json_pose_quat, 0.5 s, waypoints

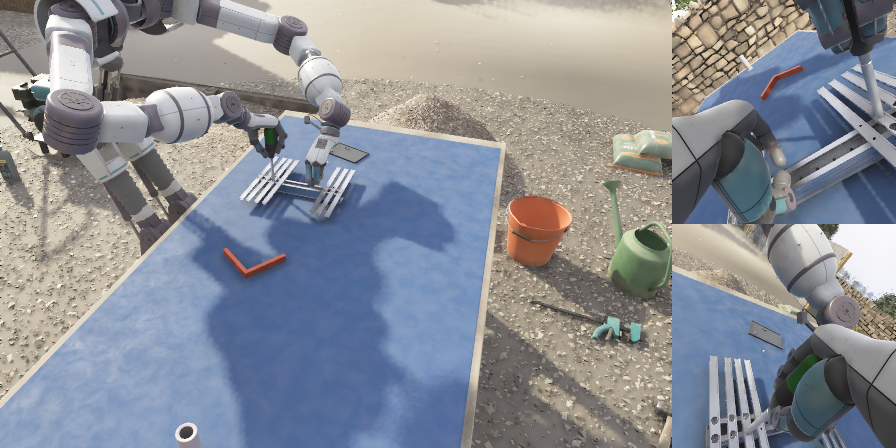R 569 -45 157, 13 15 -98, 55 81 20, 21, tips 21 36 153, 34 77 155, 9 77 154. L 721 -33 44, 0 -13 -99, -1 99 -13, 0, tips 24 -44 133, 27 -73 135, 9 -54 93. Base. Camera 1231 -1426 968, -24 77 -59, 95 31 2
{"right": {"position": [0.569, -0.045, 0.157], "rotation": [0.041, 0.296, 0.950, 0.094], "gripper": 0.021, "thumb": [0.021, 0.036, 0.153], "index": [0.034, 0.077, 0.155], "middle": [0.009, 0.077, 0.154]}, "left": {"position": [0.721, -0.033, 0.044], "rotation": [0.001, -0.004, 0.998, -0.067], "gripper": 0.000, "thumb": [0.024, -0.044, 0.133], "index": [0.027, -0.073, 0.135], "middle": [0.009, -0.054, 0.093]}, "base": [0.000, 0.000, 0.000]}

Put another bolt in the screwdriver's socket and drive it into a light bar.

{"right": {"position": [0.569, -0.045, 0.149], "gripper": 0.005, "thumb": [0.025, 0.065, 0.143], "index": [0.031, 0.060, 0.149], "middle": [0.009, 0.067, 0.150]}, "left": {"position": [0.722, -0.033, 0.044]}}
